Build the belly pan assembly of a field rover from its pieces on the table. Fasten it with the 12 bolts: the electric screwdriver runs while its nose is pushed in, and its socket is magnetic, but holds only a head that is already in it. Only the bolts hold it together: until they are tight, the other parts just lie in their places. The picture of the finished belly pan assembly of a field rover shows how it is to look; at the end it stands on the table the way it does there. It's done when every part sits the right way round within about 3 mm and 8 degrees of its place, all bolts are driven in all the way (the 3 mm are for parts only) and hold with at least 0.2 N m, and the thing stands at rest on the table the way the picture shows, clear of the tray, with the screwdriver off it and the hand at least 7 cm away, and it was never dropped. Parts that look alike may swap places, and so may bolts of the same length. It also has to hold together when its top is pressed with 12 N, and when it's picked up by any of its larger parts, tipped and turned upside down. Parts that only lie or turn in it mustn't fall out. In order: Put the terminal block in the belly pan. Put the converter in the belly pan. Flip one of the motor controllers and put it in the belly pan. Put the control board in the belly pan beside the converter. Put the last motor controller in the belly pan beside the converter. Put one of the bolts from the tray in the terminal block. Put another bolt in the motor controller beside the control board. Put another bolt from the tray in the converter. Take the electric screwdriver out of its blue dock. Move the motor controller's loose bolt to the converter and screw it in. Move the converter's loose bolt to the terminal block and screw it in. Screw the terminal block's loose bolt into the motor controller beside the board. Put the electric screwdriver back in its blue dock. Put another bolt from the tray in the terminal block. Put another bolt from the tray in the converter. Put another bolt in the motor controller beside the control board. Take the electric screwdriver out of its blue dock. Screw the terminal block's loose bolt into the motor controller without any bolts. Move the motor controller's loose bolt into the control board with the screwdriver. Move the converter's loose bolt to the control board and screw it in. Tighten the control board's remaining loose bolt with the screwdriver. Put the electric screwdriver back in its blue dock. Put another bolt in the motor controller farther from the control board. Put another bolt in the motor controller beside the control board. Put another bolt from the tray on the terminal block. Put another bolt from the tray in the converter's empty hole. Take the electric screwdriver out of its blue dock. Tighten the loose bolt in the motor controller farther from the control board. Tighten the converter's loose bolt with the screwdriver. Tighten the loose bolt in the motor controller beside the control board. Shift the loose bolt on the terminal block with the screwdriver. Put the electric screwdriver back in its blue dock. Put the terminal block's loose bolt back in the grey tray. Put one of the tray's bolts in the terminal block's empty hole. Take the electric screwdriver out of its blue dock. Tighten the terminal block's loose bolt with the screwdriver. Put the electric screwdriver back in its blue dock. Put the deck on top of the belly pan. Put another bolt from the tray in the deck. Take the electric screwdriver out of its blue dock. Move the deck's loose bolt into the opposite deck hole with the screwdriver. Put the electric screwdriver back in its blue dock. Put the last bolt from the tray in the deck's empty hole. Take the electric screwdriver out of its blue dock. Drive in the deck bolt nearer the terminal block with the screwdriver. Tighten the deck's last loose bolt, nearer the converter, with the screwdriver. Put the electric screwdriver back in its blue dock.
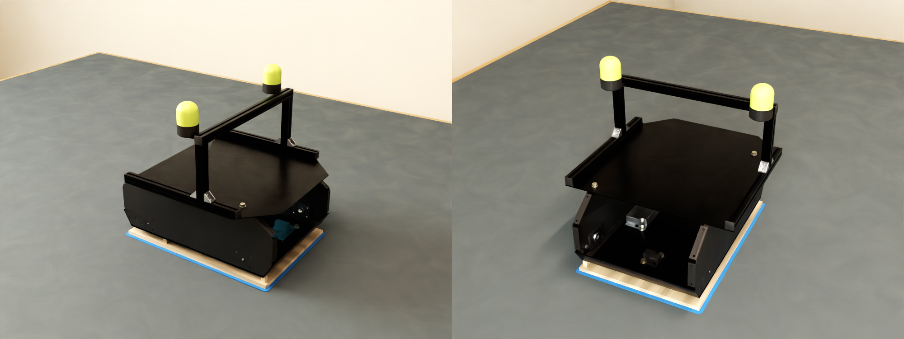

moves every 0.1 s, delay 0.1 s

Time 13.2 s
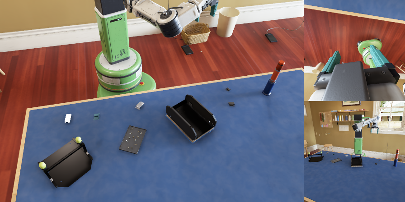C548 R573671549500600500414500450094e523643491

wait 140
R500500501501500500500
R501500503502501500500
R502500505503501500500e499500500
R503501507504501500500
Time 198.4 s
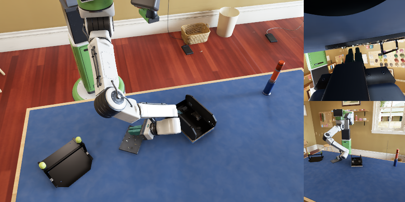C548 R476757426414546520477500403009e465672401

R500503501
R500503500
R500502500
R500501500
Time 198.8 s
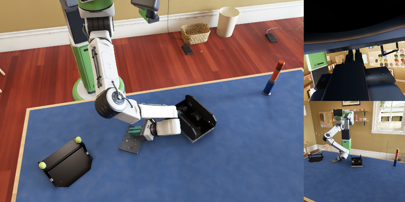C548 R476759427414546520477500403009e466673401

hold
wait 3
R500500500500499500491
hold
hold
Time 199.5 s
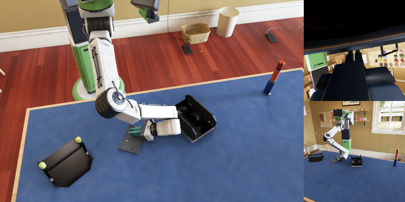C548 R476759426413546519478500402009e466673401

hold
hold
hold
hold
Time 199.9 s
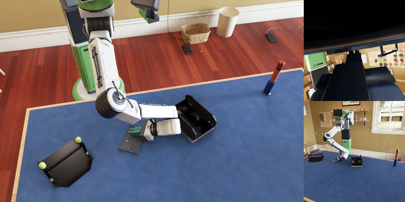C548 R476759426413546519478500402005e466673401

hold
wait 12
R500498500
R502487500501500498500
R505473501502498497500e495477493
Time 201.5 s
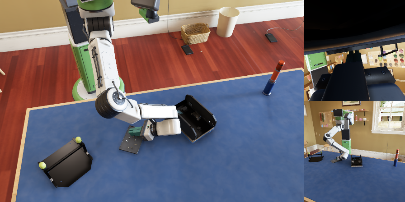C548 R476759426413546519478500402005e466673401

R515465502507493491500
R528463503513488485500e507460492
R535465503515484482500
R539467503515482482500e507470497
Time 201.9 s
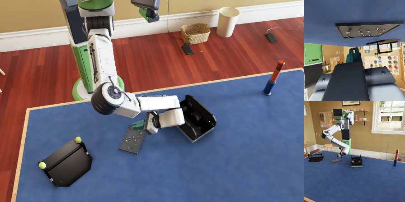C548 R483746427419556516489513401005e465660398

R540474502515480482500
R541480501514478482500
R540486502512477482500
R540490502511476482500e508494501
